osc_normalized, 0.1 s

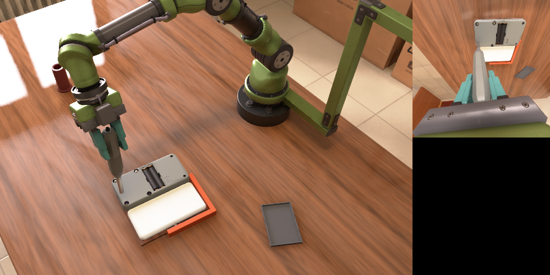R 516 59 230, 1 35 -94, -100 -4 -3, 34. Camera 687 625 912, -39 -52 -76, -80 59 0

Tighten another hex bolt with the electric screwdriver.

[-0.001, -0.085, -0.008, -0.004, 0.008, -0.003, 0.50]
